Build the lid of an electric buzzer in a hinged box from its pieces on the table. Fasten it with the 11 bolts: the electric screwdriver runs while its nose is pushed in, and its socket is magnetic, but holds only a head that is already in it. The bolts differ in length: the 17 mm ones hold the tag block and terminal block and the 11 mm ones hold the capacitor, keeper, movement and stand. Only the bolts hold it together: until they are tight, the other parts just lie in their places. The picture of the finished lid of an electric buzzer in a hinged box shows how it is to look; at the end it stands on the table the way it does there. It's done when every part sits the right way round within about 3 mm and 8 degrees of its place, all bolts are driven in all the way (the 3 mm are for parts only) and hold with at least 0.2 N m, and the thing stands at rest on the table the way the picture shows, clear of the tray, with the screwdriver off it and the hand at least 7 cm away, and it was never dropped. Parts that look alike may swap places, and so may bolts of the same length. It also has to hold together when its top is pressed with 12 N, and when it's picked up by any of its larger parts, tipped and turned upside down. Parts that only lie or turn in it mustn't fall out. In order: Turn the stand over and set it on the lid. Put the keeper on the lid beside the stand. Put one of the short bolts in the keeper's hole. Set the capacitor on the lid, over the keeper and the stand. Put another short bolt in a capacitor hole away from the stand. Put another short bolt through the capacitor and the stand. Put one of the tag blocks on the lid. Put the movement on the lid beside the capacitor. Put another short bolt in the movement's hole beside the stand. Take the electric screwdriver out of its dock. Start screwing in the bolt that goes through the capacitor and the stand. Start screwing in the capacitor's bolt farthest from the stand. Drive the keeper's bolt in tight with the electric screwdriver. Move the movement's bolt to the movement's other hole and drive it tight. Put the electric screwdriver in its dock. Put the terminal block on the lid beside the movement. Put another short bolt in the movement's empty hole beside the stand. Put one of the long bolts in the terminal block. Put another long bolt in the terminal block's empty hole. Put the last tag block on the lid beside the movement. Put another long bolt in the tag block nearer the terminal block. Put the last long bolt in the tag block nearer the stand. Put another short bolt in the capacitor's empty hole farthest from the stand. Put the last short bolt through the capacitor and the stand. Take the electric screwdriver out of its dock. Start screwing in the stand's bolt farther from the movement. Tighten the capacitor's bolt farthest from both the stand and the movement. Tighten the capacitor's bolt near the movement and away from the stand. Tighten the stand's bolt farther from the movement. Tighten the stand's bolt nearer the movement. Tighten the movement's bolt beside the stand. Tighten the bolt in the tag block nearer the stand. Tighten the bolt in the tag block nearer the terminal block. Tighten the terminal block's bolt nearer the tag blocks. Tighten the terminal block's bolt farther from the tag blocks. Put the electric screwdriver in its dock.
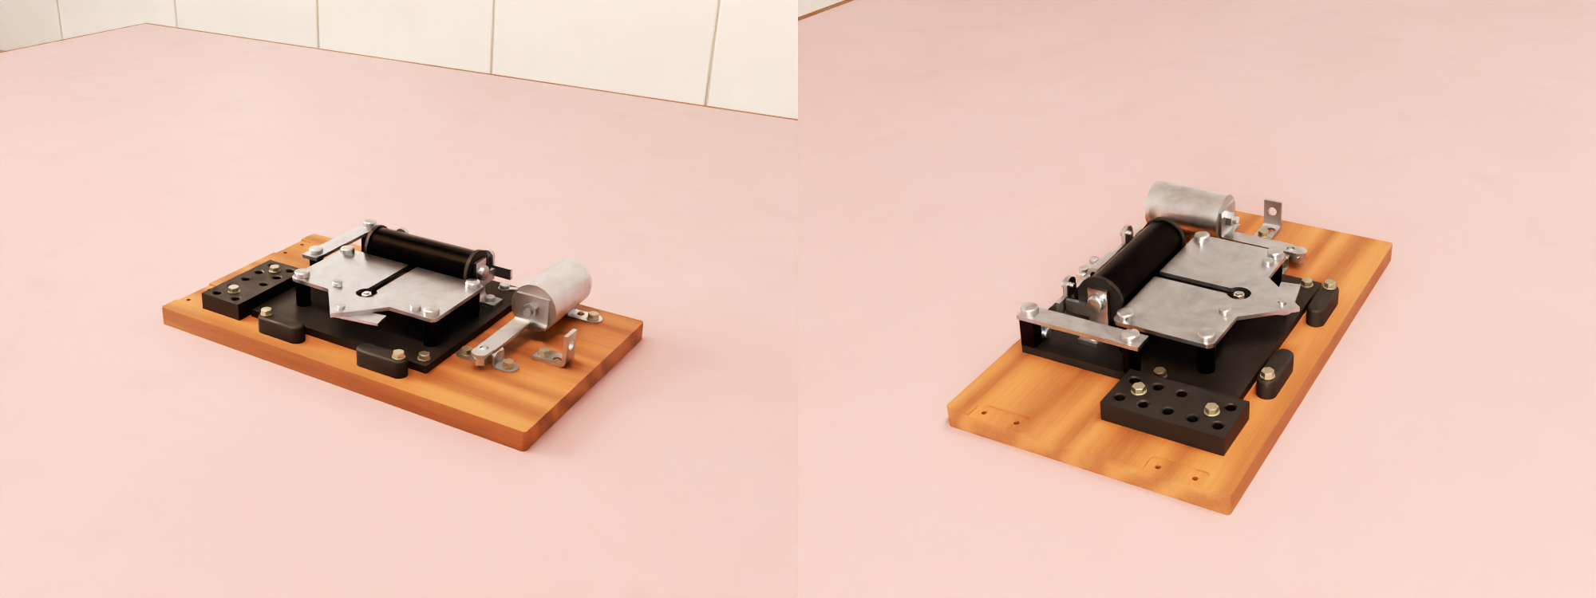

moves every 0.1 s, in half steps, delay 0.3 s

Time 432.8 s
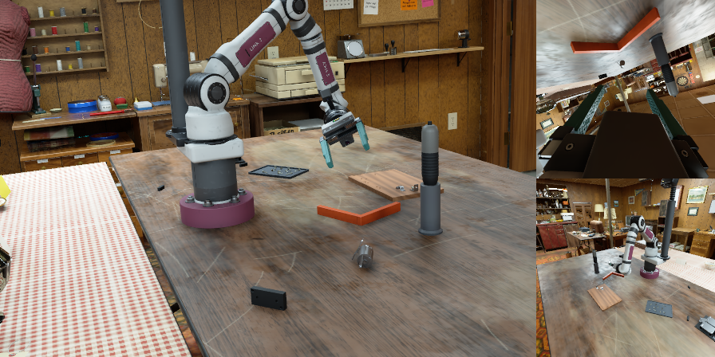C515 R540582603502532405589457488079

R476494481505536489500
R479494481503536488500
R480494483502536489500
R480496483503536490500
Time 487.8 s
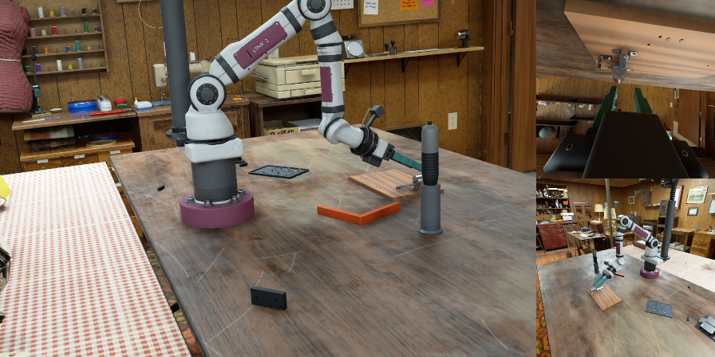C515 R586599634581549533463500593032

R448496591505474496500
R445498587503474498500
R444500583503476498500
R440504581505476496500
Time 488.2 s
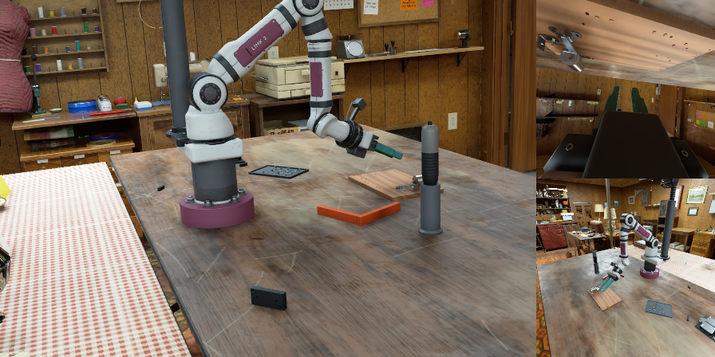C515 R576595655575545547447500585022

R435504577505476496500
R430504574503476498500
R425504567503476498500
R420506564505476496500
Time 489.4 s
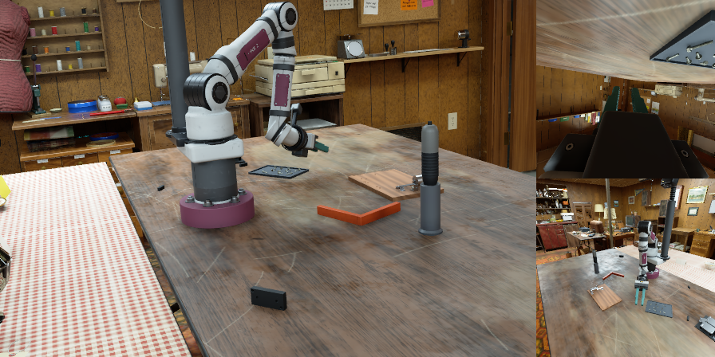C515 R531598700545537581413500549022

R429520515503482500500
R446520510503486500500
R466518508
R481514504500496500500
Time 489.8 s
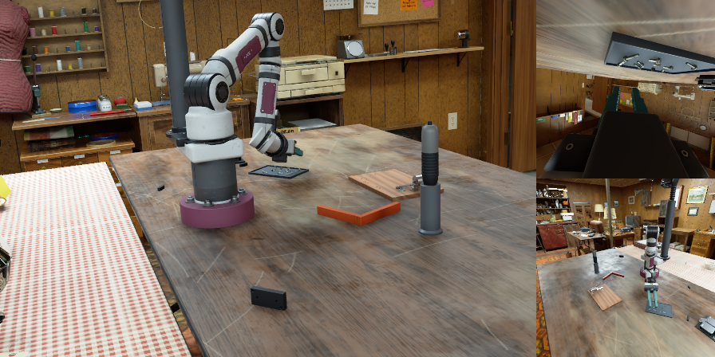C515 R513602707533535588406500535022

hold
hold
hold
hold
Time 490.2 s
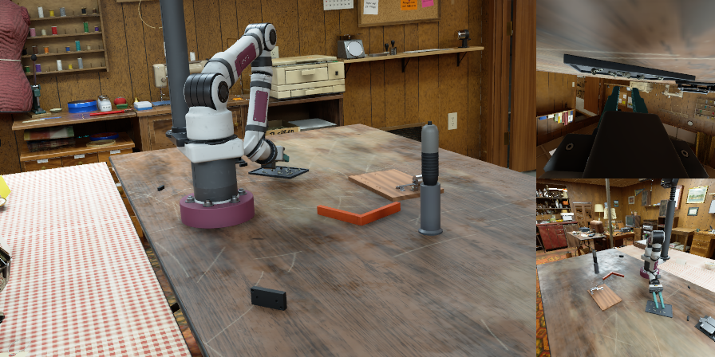C515 R505605709527534590404500529022

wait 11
R500500500500500500488
R500502500
R497508500
R497514500
R499520498
R500520500
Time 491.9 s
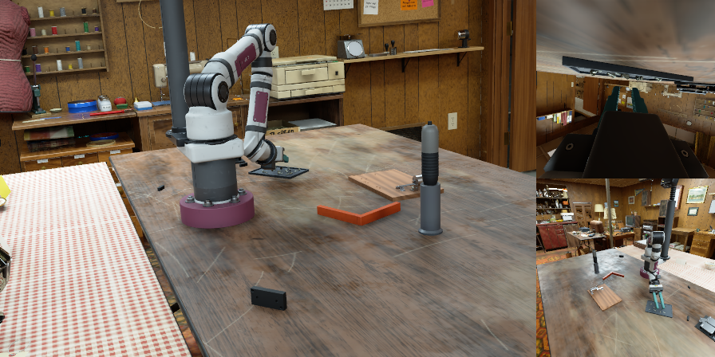C515 R505606709526534590404500528018

R500518500
R500512500
R500506500
R500504500
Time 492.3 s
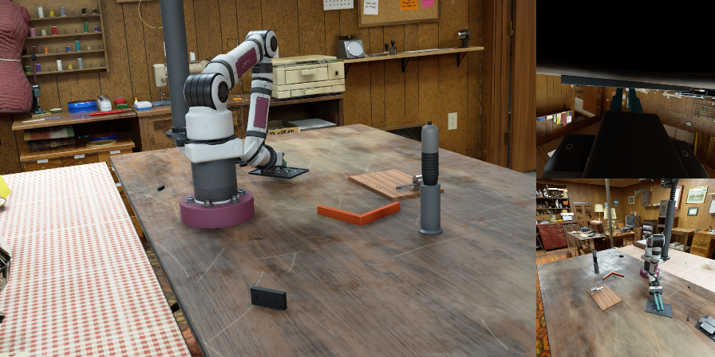C515 R504610709526534590404500528010

R499504498500498500497
hold
R500504500498500501500
hold
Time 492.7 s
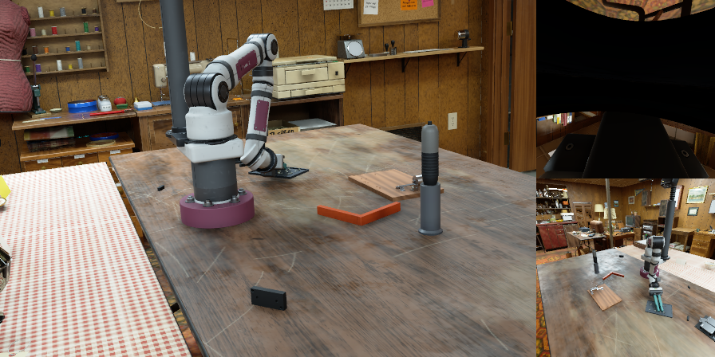C515 R504611709526534590404500528010

hold
R500504500497500500497
hold
hold
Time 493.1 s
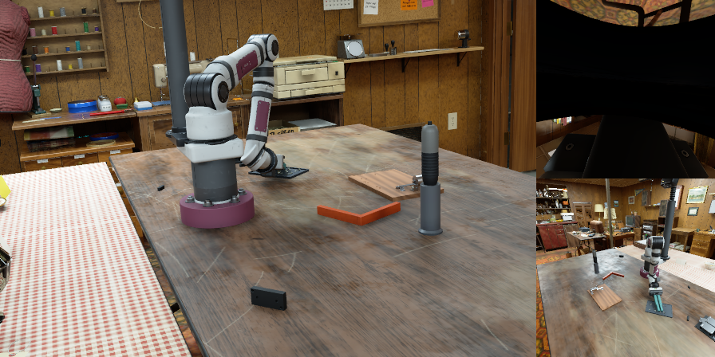C515 R504611709526533591404499528007

hold
hold
hold
hold
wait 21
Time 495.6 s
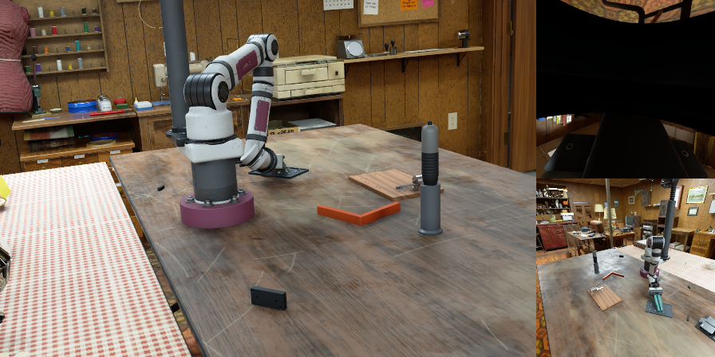C515 R504611709526534590404500528006

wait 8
R500500500
R499494498
R505482494496498501500
R515470489493498500500
R524468482488498501500
R534476472484496502500
R542482466480494503500
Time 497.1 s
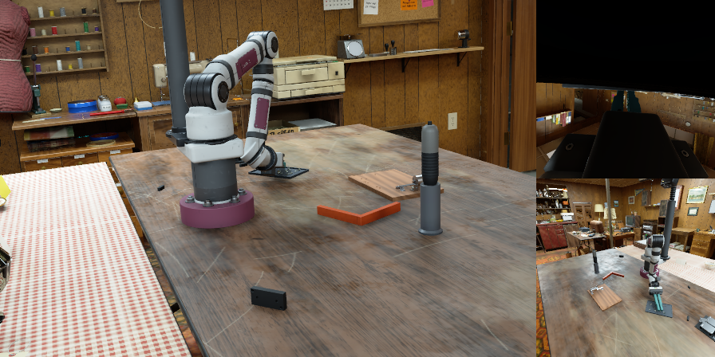C515 R505609708526535590404500527006

R544486465478494501500
R545488467478494501500
R542490469477494502500
R545492470477494502500
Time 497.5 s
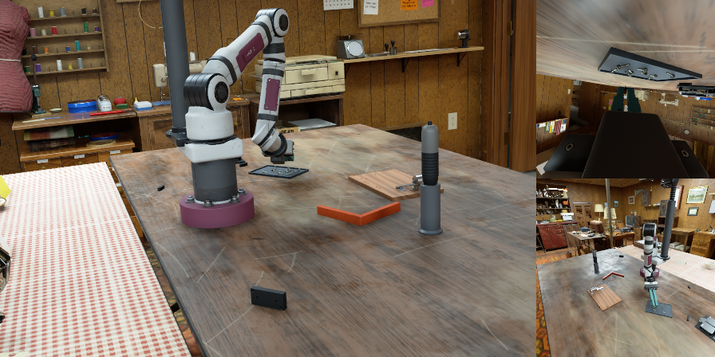C515 R512604703522545586403502524006

R548494467474494502500
R551496465474494502500
R554496463474494502500
R553496464473494500500
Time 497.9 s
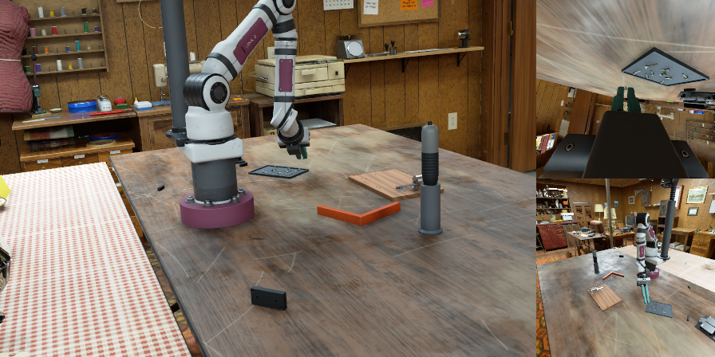C515 R521601696518559579402504519006

R548496467474494502500
R541496472477494502500
R537496476480496500500
R533496478482496499500
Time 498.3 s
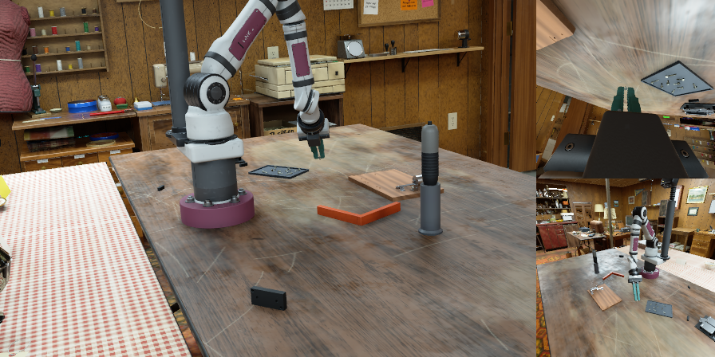C515 R533600688513573567401506513006

R531498477483496500500
R529498479486496501500
R530496480486498501500
R529498481486498501500
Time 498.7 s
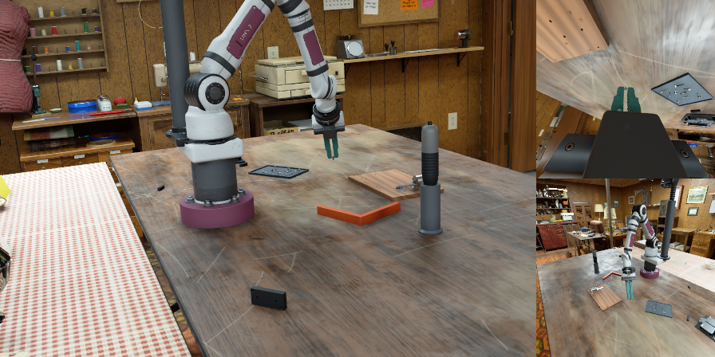C515 R540599683511582556401507509006

R526498481486496501500
R527500480486496501500
R531502477486496501500
R533502474486496501500
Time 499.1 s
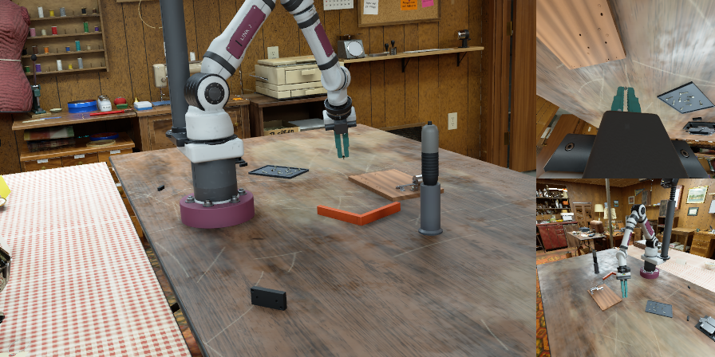C515 R547599678508588546400507505006

R537502473483496500500
R540504470481496501500
R545502467478496501500
R552500459476494501500
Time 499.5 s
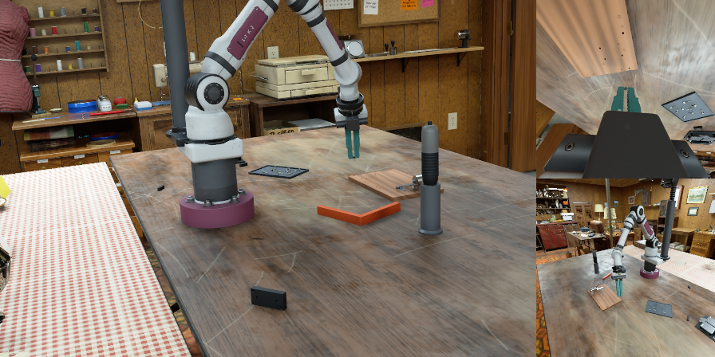C515 R554599673506593537400506501006

R559500452473492500500
R567502446471492501500
R575504440470492500500
R575506437470492500500
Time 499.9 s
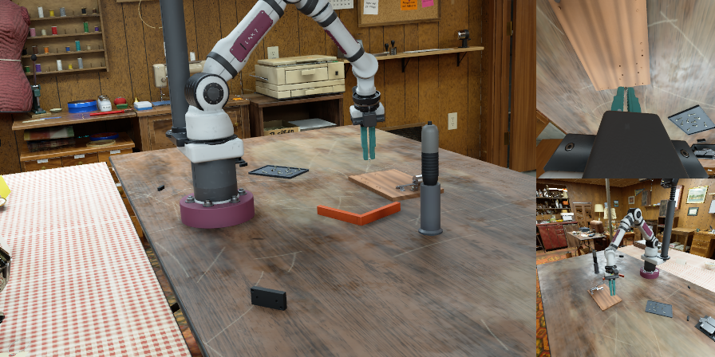C515 R564599666504597522400505496006

R571510435470492500500
R565518437473492500500
R558526440476494501500
R540528456484496499500
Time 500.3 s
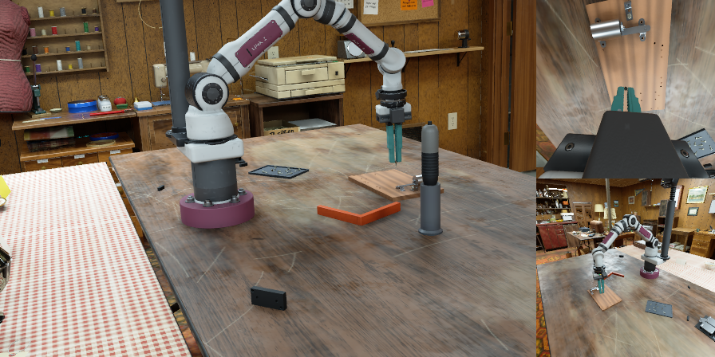C515 R579600653502600501401502490006

R518524477
R506518491
R503510498
R500506500
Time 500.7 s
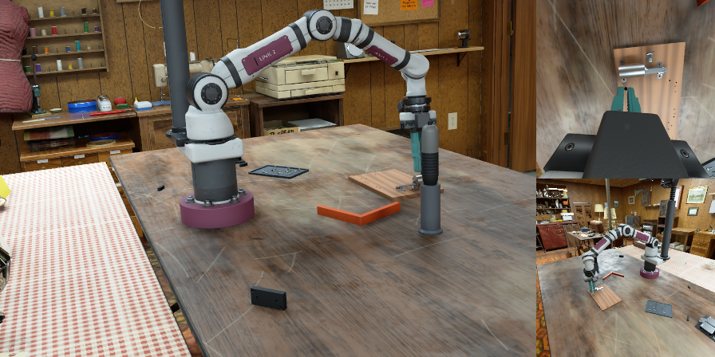C515 R591604642500599486401498486006

hold
hold
hold
hold
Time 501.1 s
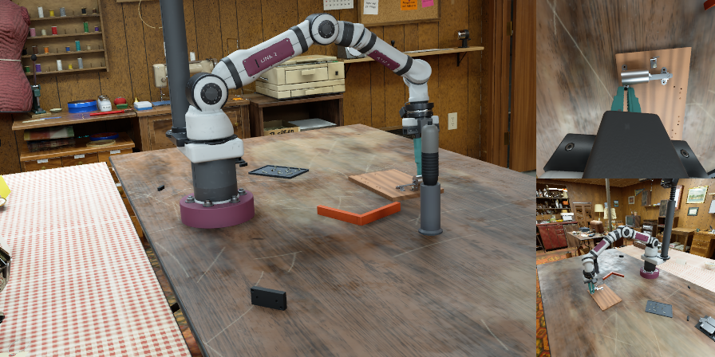C515 R592607640501599485401499485006

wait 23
R500504500
R498506501
R498506501
R498506501
hold
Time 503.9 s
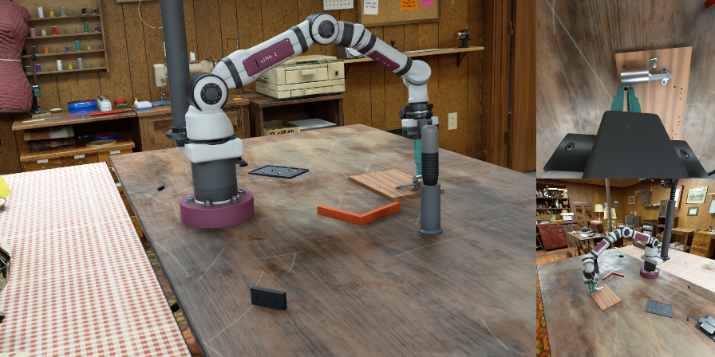C515 R592608640502599485401499485006

hold
hold
hold
hold
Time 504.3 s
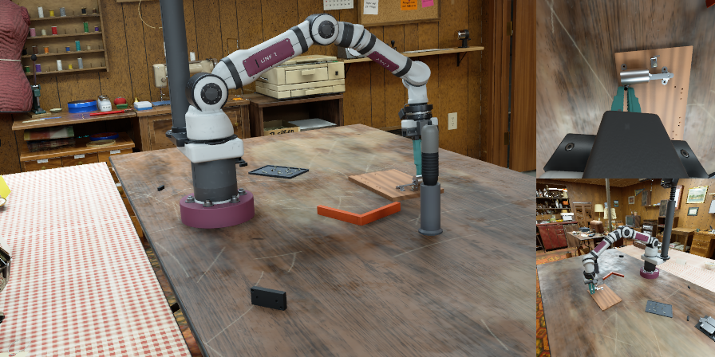C515 R592608640502599484401499485006

hold
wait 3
R500502500
R500500500
R499498498
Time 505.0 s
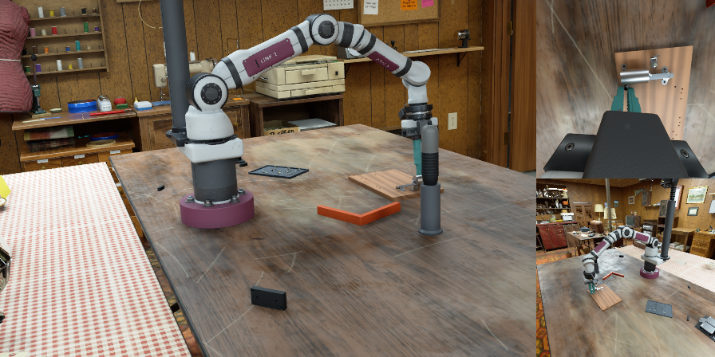C515 R592608640502599484401499485006

R499498496
hold
hold
R500500500
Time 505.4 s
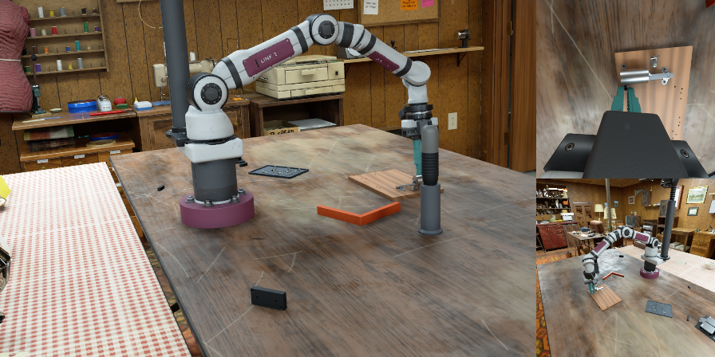C515 R592608640502599485401499485006

R500504500
hold
hold
hold
hold
